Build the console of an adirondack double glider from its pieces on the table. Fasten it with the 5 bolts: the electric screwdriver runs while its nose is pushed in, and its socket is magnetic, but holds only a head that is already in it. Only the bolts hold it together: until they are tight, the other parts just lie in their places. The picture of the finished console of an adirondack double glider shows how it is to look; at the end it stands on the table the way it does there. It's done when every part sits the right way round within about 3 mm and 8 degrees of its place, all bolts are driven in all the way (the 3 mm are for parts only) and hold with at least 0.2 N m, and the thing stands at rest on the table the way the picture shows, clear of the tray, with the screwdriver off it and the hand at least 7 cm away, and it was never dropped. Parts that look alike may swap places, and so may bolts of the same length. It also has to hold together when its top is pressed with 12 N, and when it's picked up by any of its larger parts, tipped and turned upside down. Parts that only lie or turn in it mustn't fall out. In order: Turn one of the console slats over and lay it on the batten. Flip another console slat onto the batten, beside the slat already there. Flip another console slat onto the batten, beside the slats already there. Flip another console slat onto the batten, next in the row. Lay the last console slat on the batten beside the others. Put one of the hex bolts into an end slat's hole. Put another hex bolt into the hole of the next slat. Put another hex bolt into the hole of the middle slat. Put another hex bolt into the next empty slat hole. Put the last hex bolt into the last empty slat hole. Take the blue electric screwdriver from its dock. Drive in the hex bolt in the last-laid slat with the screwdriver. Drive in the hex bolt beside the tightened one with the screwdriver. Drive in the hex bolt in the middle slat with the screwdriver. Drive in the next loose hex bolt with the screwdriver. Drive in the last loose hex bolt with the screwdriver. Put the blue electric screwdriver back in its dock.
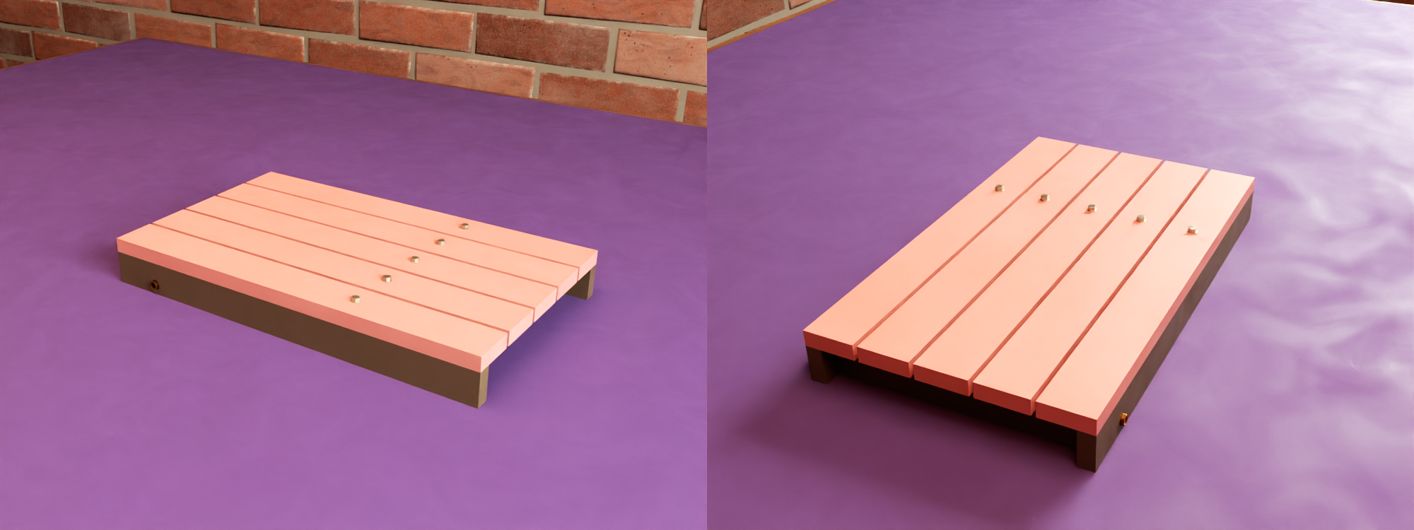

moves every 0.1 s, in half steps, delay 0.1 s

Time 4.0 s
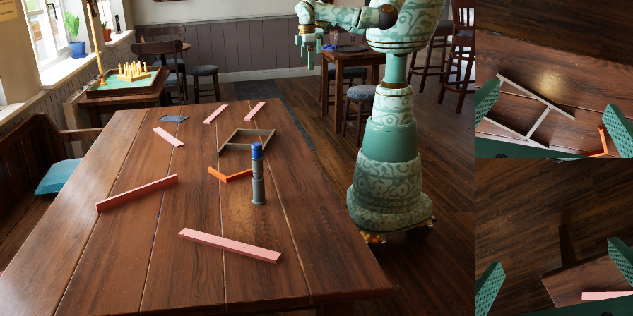C523 R604598846500600500489500401110e670570838 L564585681500600500506500400110e634541668

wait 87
L498500506
L494502518502502501500e493496502
L487504533503504502500e489492502
L482506547503506502500e482488504
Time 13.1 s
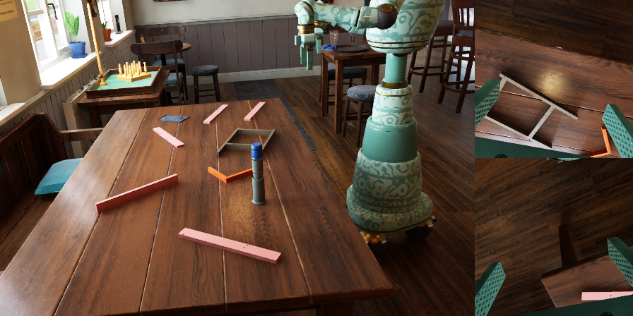C523 R604598846500600500489500401110e670570838 L563585683500600500505500400110e633540669

L480508560504508505500e478486506
L479512567504508505500e475482506
L479514572505508506500e471478508
L479518574505508506500e470474510
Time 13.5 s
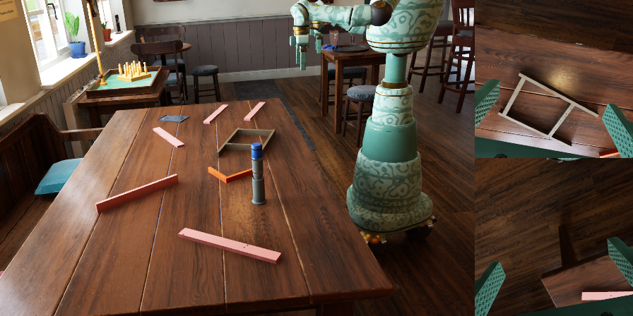C523 R604599846500600500489500401110e670570838 L558588696497600503500503400110e629537670

L481520571504508508500e468472509
L485524566502508507500e470470507
L488526556502508507500e471466505
L490528543501508508500e472462504
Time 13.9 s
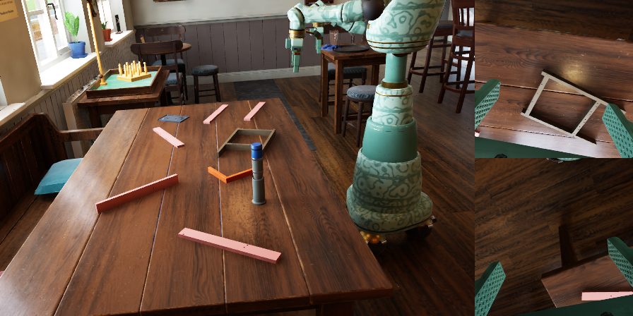C523 R604599846500600500489500401110e670570838 L554593710492600505494504400110e622532672

L491528528500506510500e476462502
L491528516500504510500e479464502
L492526504498502509500e482464501
L493524492498502509500e483466500
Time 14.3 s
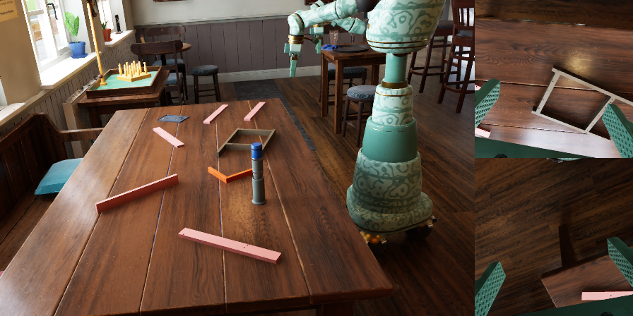C523 R604598846500600500489500401110e670570838 L552599716486599504490503401110e616524673

L492520487498502509500e487468498
L493514482498500506500e490474497
Re500500503 L496510482498500506500e493478500
L496508485
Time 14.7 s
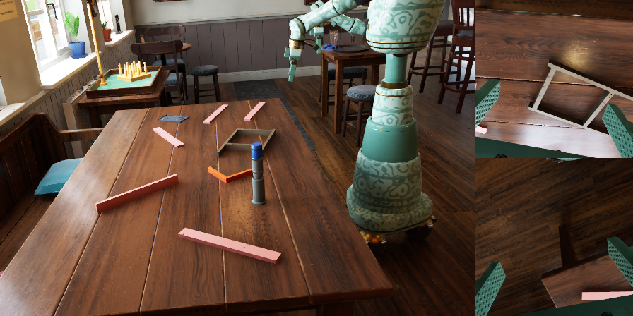C523 R604599847500600500489500401110e670571839 L550603713481598503489501401110e613518673

L498504489498500503500e497488500
L500502493499500502500
hold
L500500500
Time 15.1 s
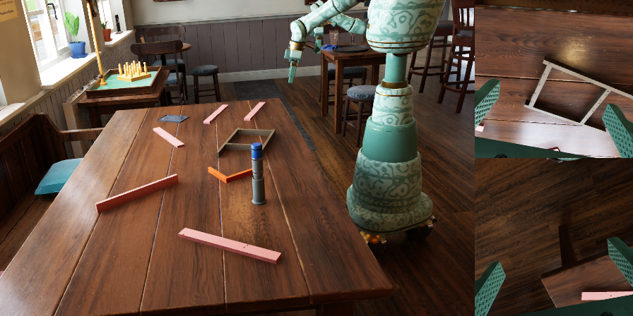C523 R604598846500600500489500401110e670570838 L550604711479598502489500401110e613515673

hold
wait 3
R502498501
R499498504504496501500
R497500510510488500500
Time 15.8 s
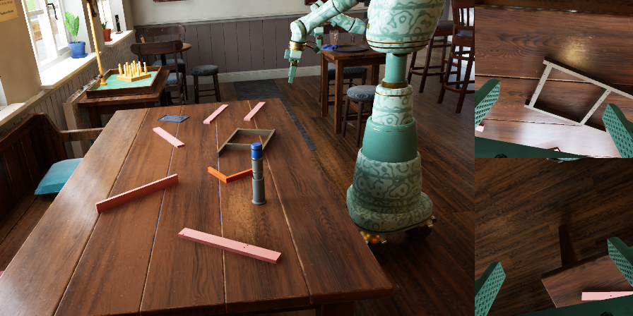C523 R604598847500600500489500401110e670570838 L550604711479598502489500401110e613515673

R492500517516478499500
R488498526523470500500
R483496532530462500500
R478494539537454498500
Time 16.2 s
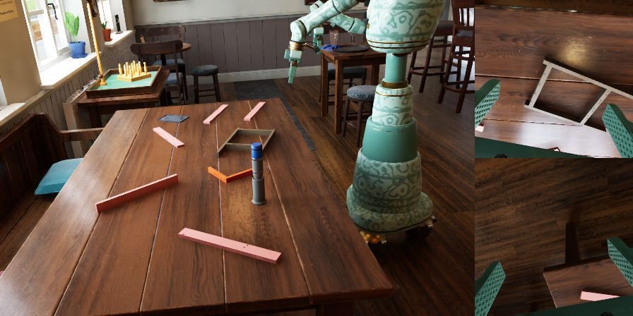C523 R602598850499599511503511401110e670570840 L550604711479598502489500401110e613515673

R470488543544446495500
R461480545549438495500e492498517
R452470544556432492500
R441462541566426489500e492496521
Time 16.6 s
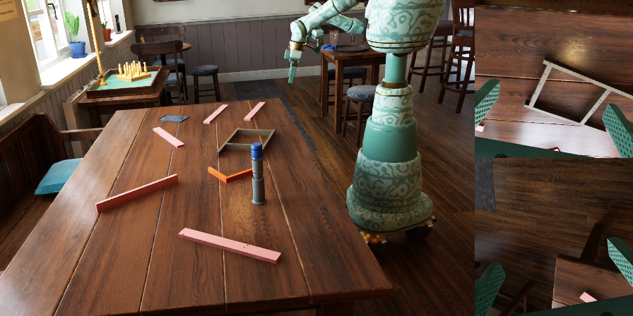C523 R596596859492592539540539417110e668569844 L550604711479598502489500401110e613515673

R433452532572420484500
R424444518579416482500e493494530
R416436502587412478500
R412436476595410474500e495492534
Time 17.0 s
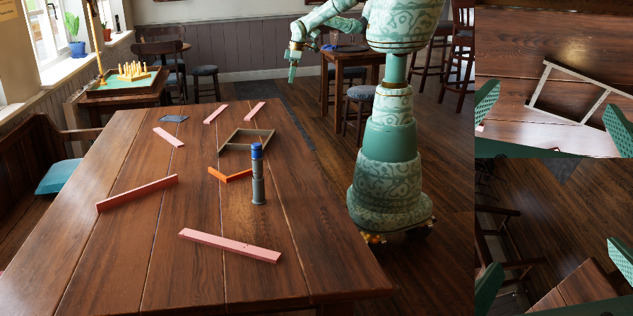C523 R582586866468564570578560480110e666568849 L550604711479598502489500401110e613515673

R412436451602408472500
R418446423610408470500e495490536
R425458400617410471500
R438476386622414474500e494484541
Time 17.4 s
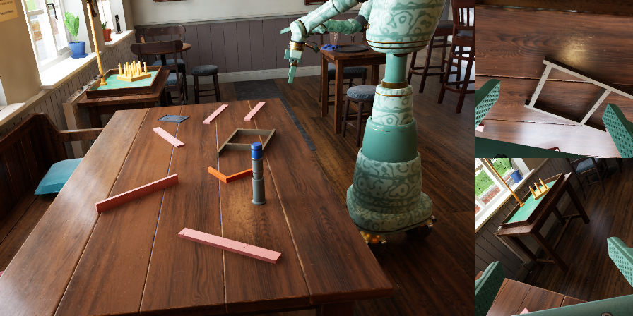C523 R563573856430522568571523567110e664566856 L550604711479598502489500401110e613515673

R451492383623420480500
R463508389620424483500e490480543
R470520407620432488500e489478544
R472528431614438491500e485474544
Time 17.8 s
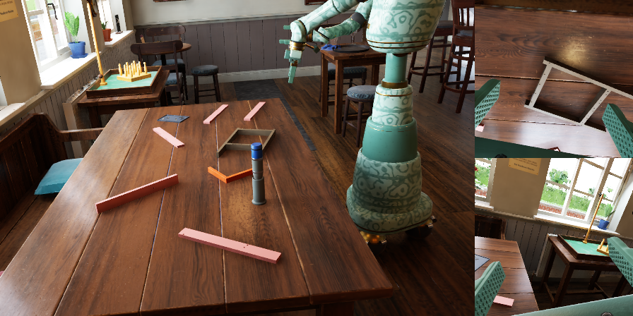C523 R552571832403493522522442578110e661562864 L550604711479598502489500401110e613515673

R472530461608444496500e479470544
R469532491602450497500e477468543
R466532515596456495500e477466540
R469530531590458493500e474462538
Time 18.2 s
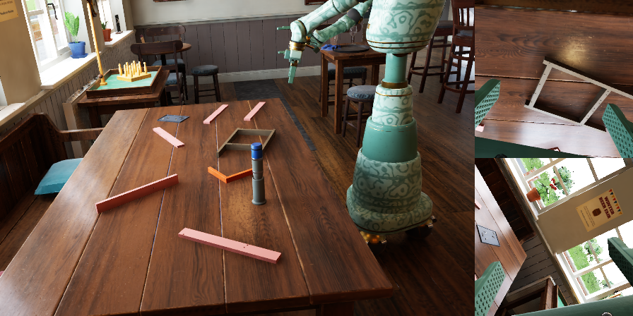C523 R546578822403498477499401514110e657557872 L550604711479598502489500401110e613515673

R475532539584458491500e472458537
R486536542578460486500e469456534
R499540537571460479500
R515542526565456471500
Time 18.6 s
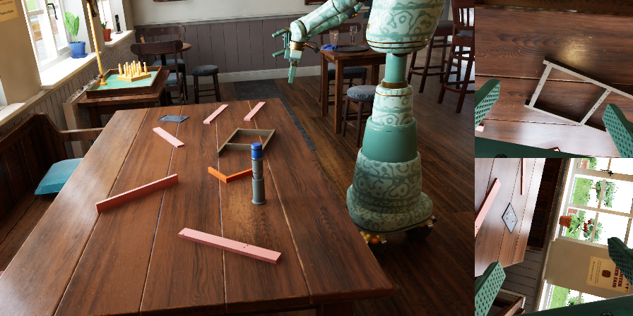C523 R541586830414526457498412452110e652549880 L550604711479598502489500401110e613515673

R532548521559458465500e459440527
R546548522552466461500e461436525
R553544533546476459500e466438525
R555538544542484461500e472442521
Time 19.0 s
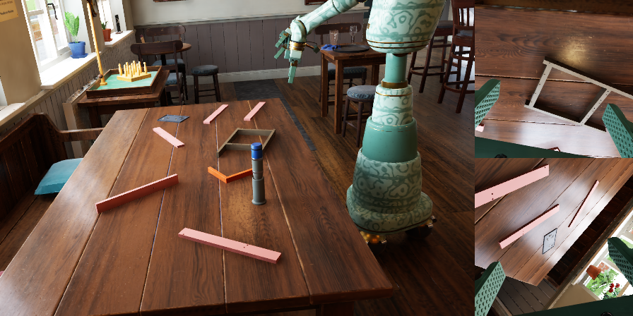C523 R546596835437563454500441419110e644537886 L550604711479598502489500401110e613515673

R552532557539490465500e477448518
R549526567537494468500e482450514
R547520571535498471500e486456512
R541512571531500476500e489460512
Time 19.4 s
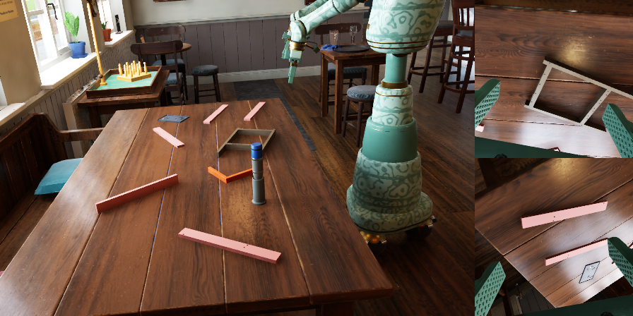C523 R557603848460587472496468405110e639526890 L550604711479598502489500401110e613515673

R538508569528502479500
R533502563526504482500e494470508
R527500553521504486500
R520498543516504489500e495478504
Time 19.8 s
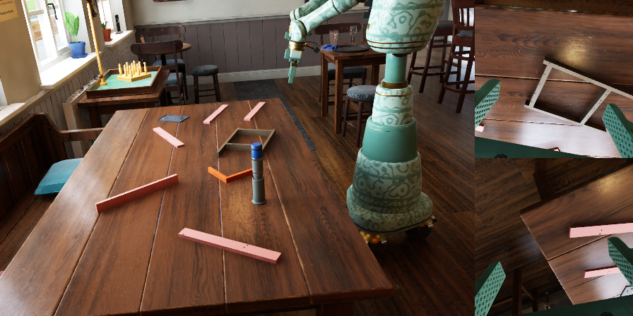C523 R565605863473596493491490401110e638519892 L550604711479598502489500401110e613515673

R516498532513502492500
R508496519508502496500
R505500506
hold
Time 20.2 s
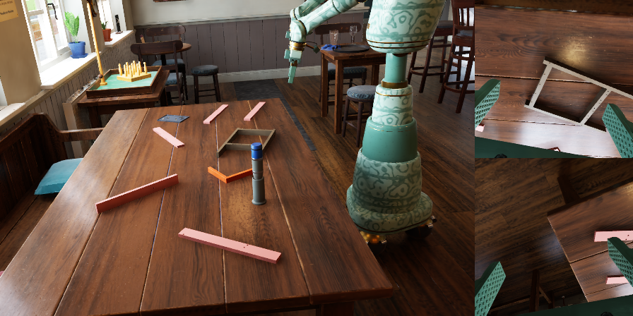C523 R568604870479598502489500401110e638515893 L550604711479598502489500401110e613515673

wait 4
R500498500
L500498500
hold
hold
L502498501
Re501506508 Le499508492
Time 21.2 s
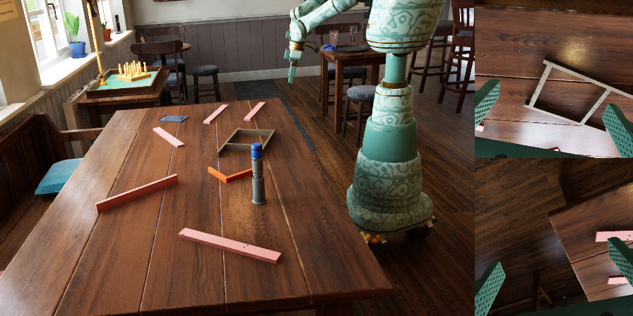C523 R568604870479598502489500401110e638515893 L550604711479598502489500401110e613515673

hold
R503498500e502512511 Le501512488
hold
Re503516510 Le501516488
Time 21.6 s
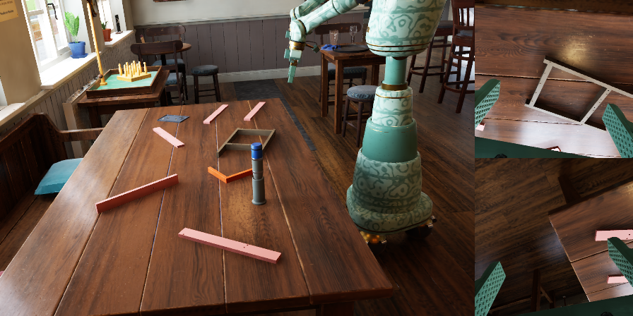C523 R568604870479598502489500401110e638516895 L550604711479598502489500401110e613516672

R500496500500500500500e503516510
L503500500
Re503516510 Le501514488
R500498500e502520511 Le501520488
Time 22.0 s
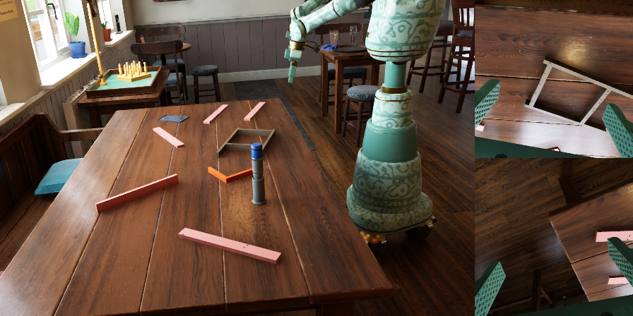C523 R568604870479598502489500401110e639519897 L550604711479598502489500401110e613519669

Re503524512 Le500524487
Re503520512 Le500518487
Re503522510 L500498500e500520490
Re503522510 Le501522488
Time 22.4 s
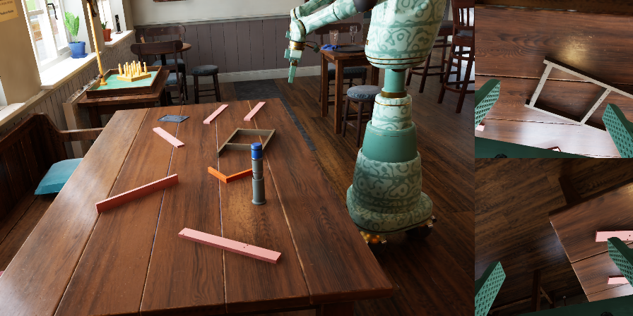C523 R568604870479598502489500401110e640524899 L550604711479598502489500401110e614524667

Re503522510 Le500524490
Re503526510 Le500526490
Re503526510 Le500526490
Re501526508 Le500526490
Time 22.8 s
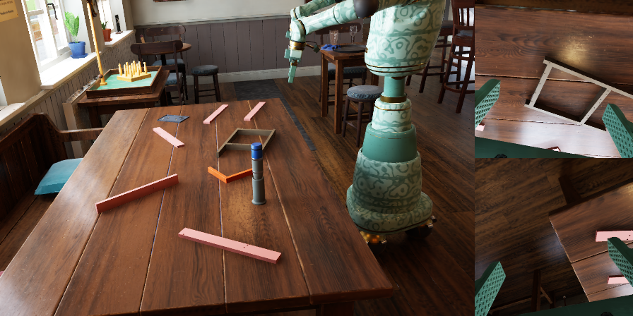C523 R568604870479598502489500401110e641529901 L550604711479598502489500401110e614529664

Re501528508 Le500528490
Re501528508 Le500528490
Re501530508 Le499530492
Re501530508 Le499530492
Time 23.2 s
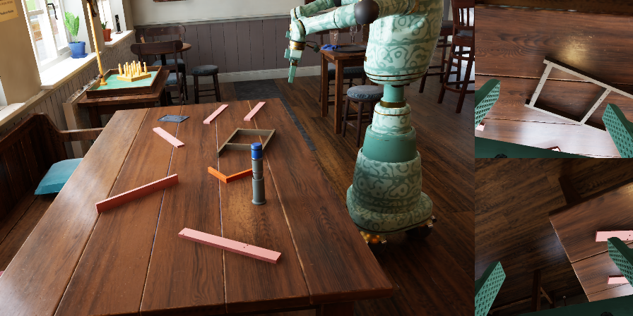C523 R568604870479598503489500401110e641534903 L550604711479598502489500401110e614534662

Re500530507 Le499530492
Re500530507 Le498530493
Re498530506 Le498530493
Re498530506 Le496530495
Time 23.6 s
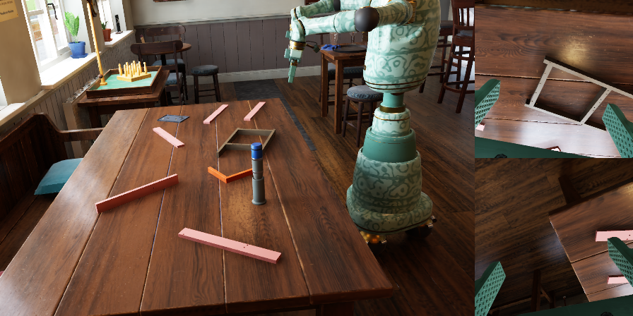C523 R568604870479598503489500401110e641541905 L550604711479598502489500401110e614541661

Re498530506 Le496528495
Re496528505 Le496528495
Re496528505 Le495530496
Re496528505 Le495528496
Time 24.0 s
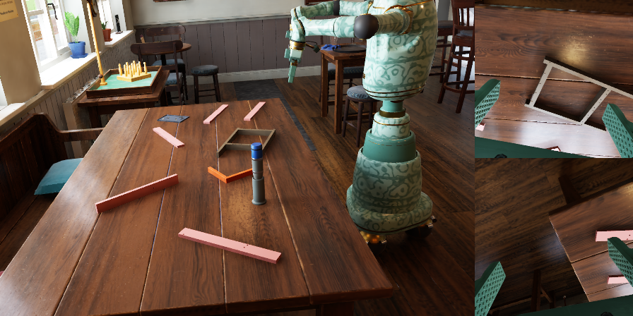C523 R568604870479598502489500401110e641547906 L550604711479598502489500401110e613547659

Re496528505 Le495526496
Re495526504 Le495526496
Re495526504 Le494526498
Re495524504 Le494524498
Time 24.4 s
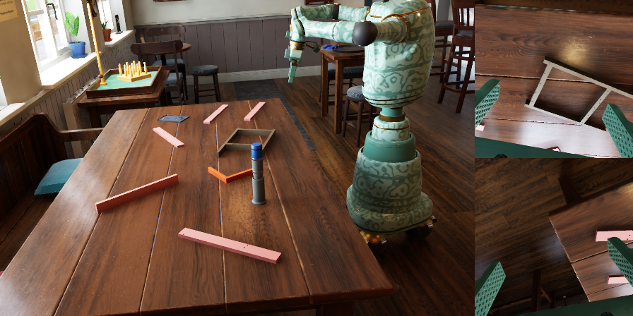C523 R568604870479598502489500401110e641553907 L550604711479598502489500401110e613553658

Re493524502 Le494524498
Le494522498
R500500500 L500500500e494520498
hold
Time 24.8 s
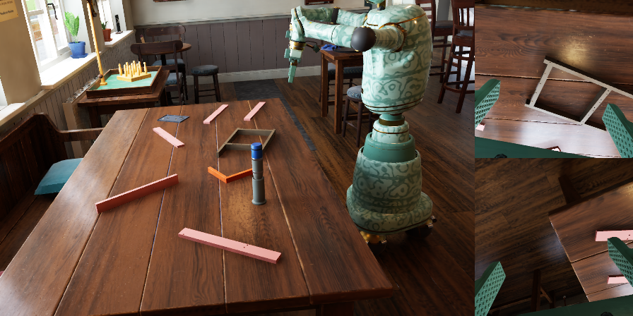C523 R568604870479598503489500401110e640558908 L550604711479598502489500401110e612558658

Le496516499
L503500500
R503504500 Le494520501
Re497510500
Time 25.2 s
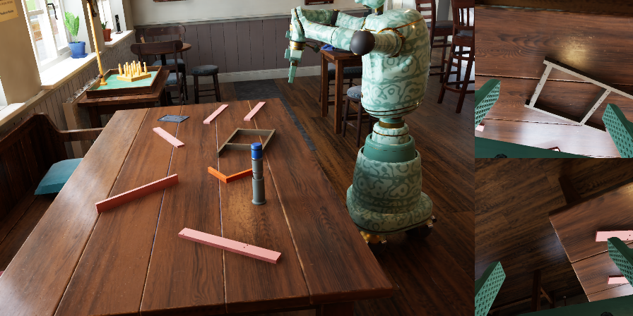C523 R568604870479598503489500401110e639562909 L550604711479598502489500401110e611561658

hold
R500502500
Re497508500 Le497508500
L500502500
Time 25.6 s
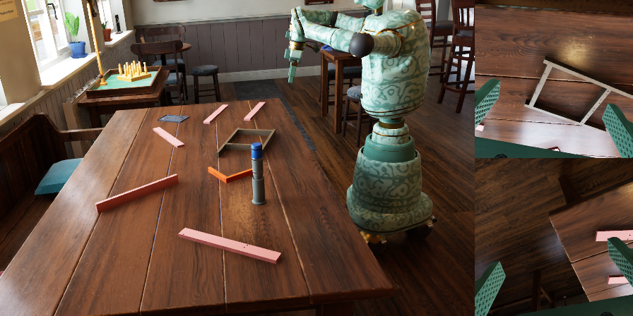C523 R568604870479598503489500401110e638563909 L550604711479598502489500401110e610563658

L500502500
hold
hold
hold
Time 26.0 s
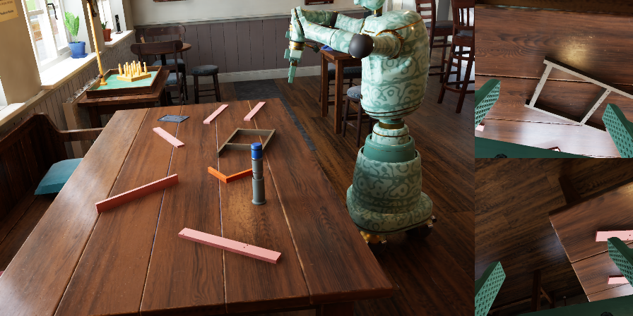C523 R568604870479598502489500401110e638564909 L550604711479598502489500401110e610564658

hold
hold
hold
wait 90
R501500498500500500496
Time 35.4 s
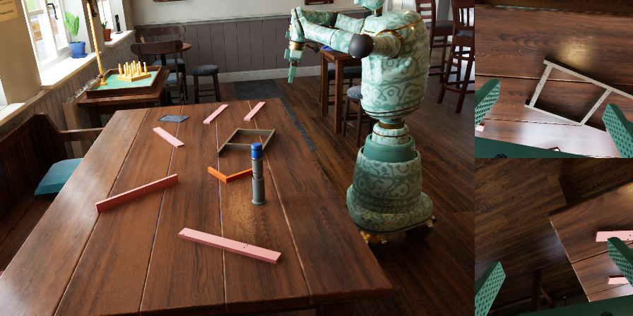C523 R568604870479598503489500401110e638564909 L550604711479598502489500401110e610564658

R498506496494510501500
R493518490486522502494
R487530480479534502500
R485538474473542502494
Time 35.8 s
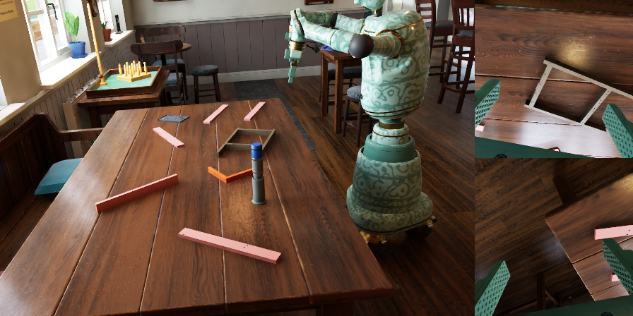C523 R567607869479598498478494403100e638565909 L550604711479598502489500401110e610564658

R482540471470546503500
R482540471469548501493
R482540471467548497500
R482542471465548496494
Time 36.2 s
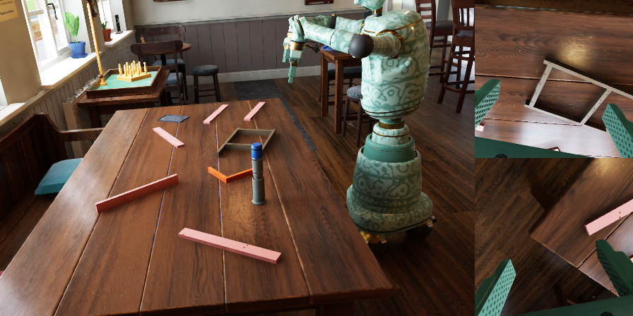C523 R563616863475596485448474419087e637569909 L550604711479598502489500401110e610564658

R482542471466548495500
R483540472466546492494
R483540472466546492500
R482540471464546491493
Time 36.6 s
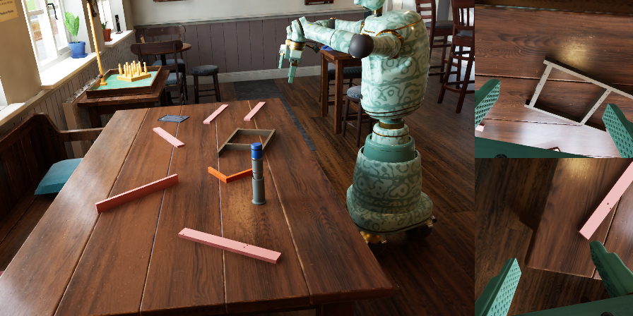C523 R559625857473592471423462450075e636573909 L550604711479598502489500401110e610564658

R482542471464544488500
R481542473465542486495
R481540473465542483500
R482540471464542481500
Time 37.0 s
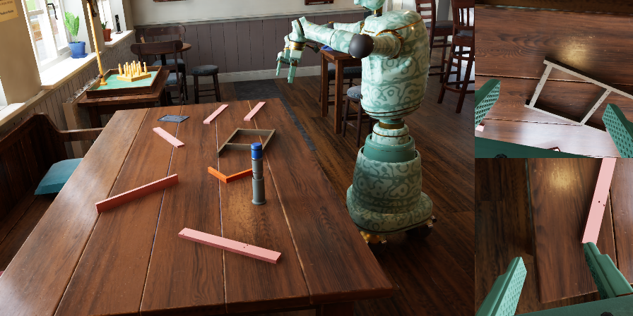C523 R555634850470586458408462487063e635578908 L550604711479598502489500401110e610564658

R482540471464540481500
R482538471463540479500
R482538474464538478500
R482538474465536476500
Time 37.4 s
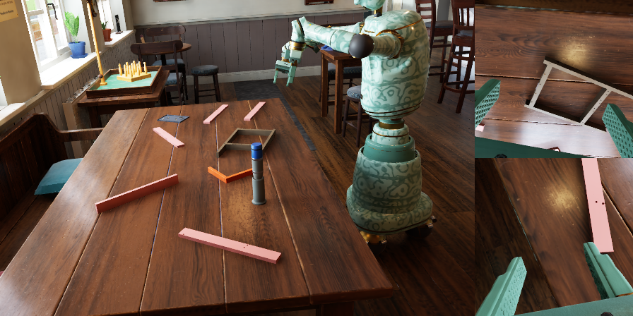C523 R551642844469578445405478523063e632584906 L550604711479598502489500401110e610564658

R485534476468532479500
R490526483476524482500e490516490
R494514491486514489500
hold
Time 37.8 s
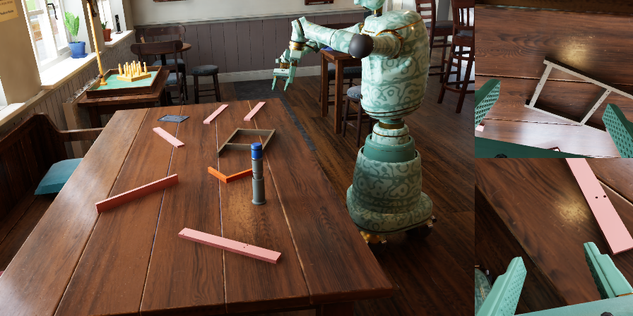C523 R548649840468571437410499545063e629590903 L550604711479598502489500401110e610564658

hold
hold
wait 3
B502500501
B504501501
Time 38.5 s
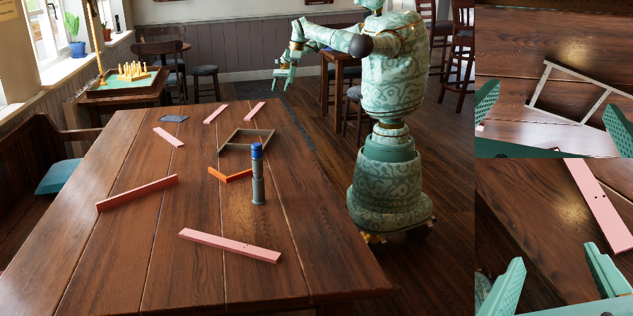C523 R547649840468570436411500546063e629590903 L550604711479598502489500401110e610564658

B506501502
B507501502
B509501503
B511502503
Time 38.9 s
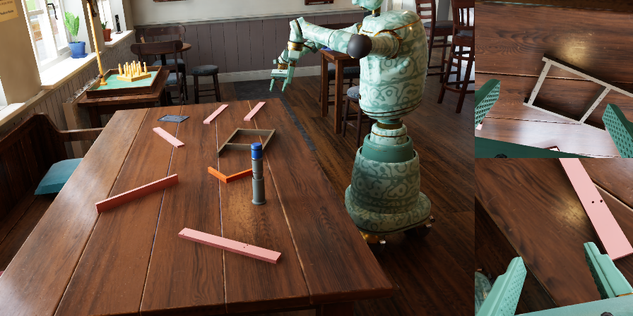C523 R544649839468570436411500545063e626590903 L548604710479598502489500401110e608564657

B513502504
B514502505
B516502505
B518503505
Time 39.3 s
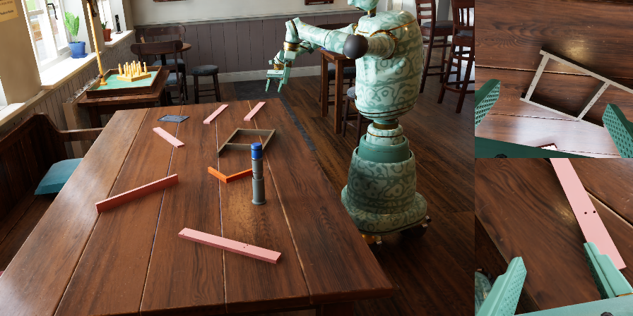C523 R538649837469570436410500544063e619590902 L543604708479598502491500400110e604564656

B519503506
B520503507
B521503507
B522503507
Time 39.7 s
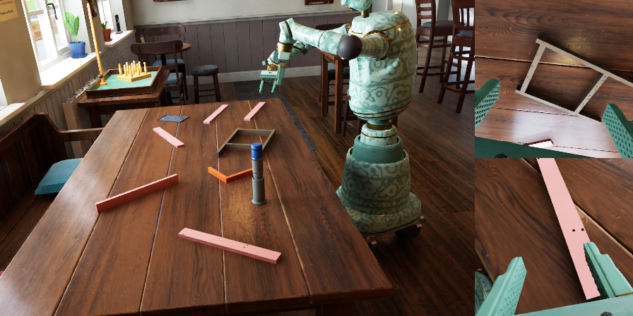C523 R528649834470570435409500542063e609590900 L536604705479598501493500400110e598564654

B523504507
B524504508
B525504508
B526504508
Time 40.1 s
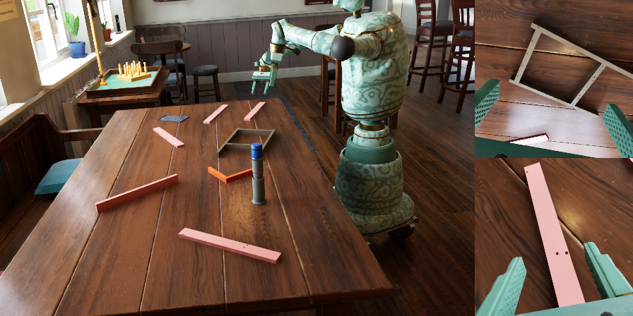C523 R517649830471570435408500540063e597590898 L527604701479598501495500400110e591564652

B526504508
B527504509
B527504509
B527504509
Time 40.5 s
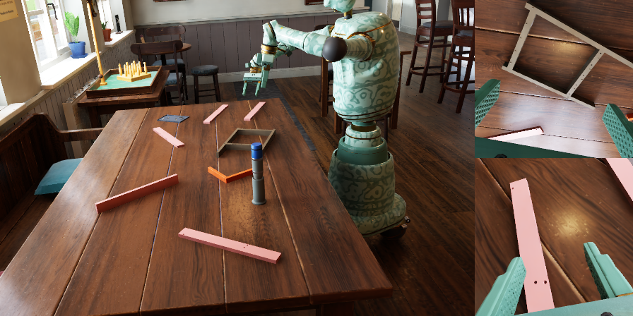C523 R503649824473570434407500538063e579590894 L517604696479598500498500400110e581564648

B527504508
B526504508
B526504508
B526504509
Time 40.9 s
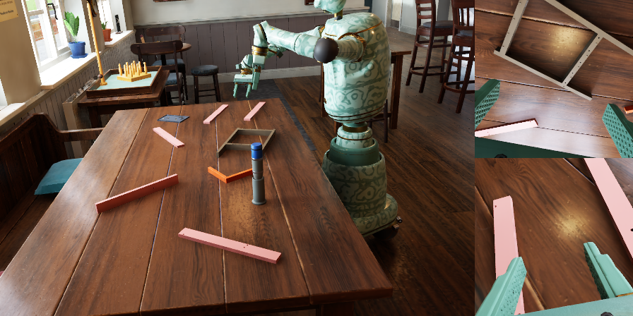C523 R492649820475570433407500536063e568590892 L508604692479598500500500400110e575564646

B525504508
B524504508
B524504508
B523504507
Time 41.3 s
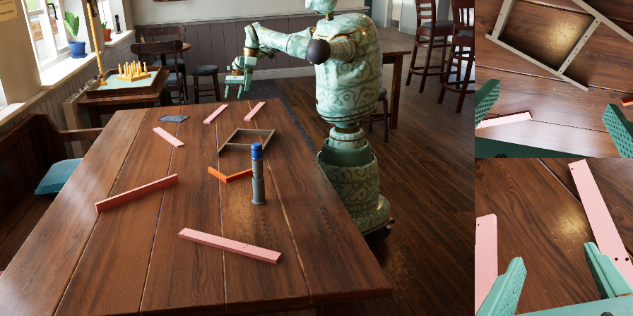C523 R480649815476570433406500533063e554590889 L500604687479598499502500400110e567564643

B522503507
B521503507
B519503506
B517503505
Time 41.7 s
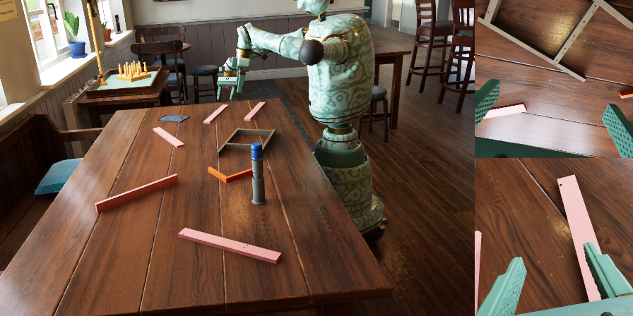C523 R470649810478570432405500531063e542590885 L492604683479598499504500400110e561564640

B516503505
B515502505
B514502504
B512502504
